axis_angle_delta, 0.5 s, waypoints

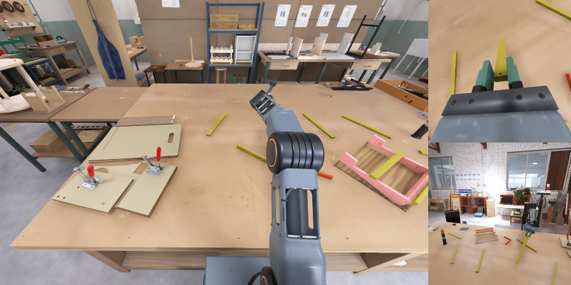R 765 -90 1009, 79 -38 -49, -43 -90 0, 27. Base. Camera 25 167 1383, 76 1 -65, 1 -100 0

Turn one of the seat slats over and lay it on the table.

position: -4.6 0.6 8.4; rotation: 0.72 0.26 -0.64 7.2; gripper: 2.4
base: 0.0 0.0 0.0
